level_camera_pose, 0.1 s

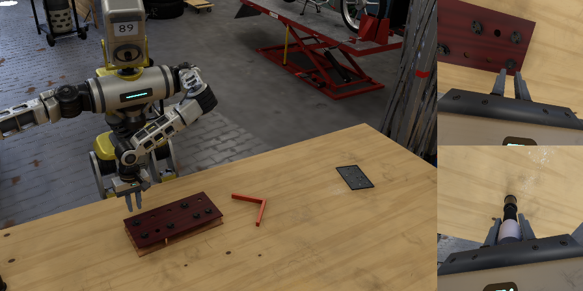R -650 873 795, 0 100 0, -54 0 -84, 34. L -273 915 1030, 1 100 -1, -87 0 -49, 19. Base. Camera 1794, 0 55 84, 100 0 0
R337718449500600500446500416034 L432729507501600499413500451019 B500500500

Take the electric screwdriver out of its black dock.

R338712449500600500446500416000 L432729508
